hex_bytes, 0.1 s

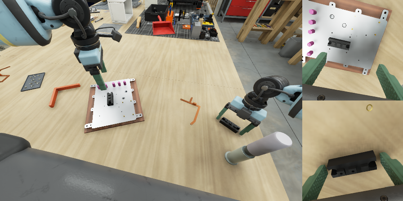R 357 469 229, -19 97 -18, 69 0 -72, 95. L -180 281 328, 0 100 0, 23 0 -97, 90. Base. Head 12 52. Camera 483, 0 79 61, 100 0 0

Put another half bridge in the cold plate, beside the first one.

7FE7FF7F68077FE81961B8008008008008008002DC800800800800800
